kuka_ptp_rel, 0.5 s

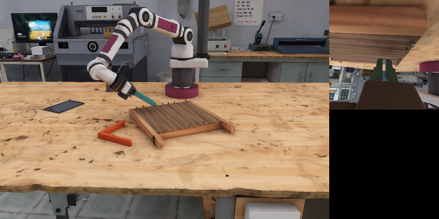R joints 37 67 67 -12 115 -15, 340 -121 62, -27 77 -58, -94 -33 0, 6. Camera 1349 -32 384, -94 -4 -33, -4 100 -1

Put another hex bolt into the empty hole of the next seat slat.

PTP_REL {A1 -8.08, A2 -12.87, A3 8.89, A4 6.53, A5 -20.93, A6 17.69}
GRIP(5.1)
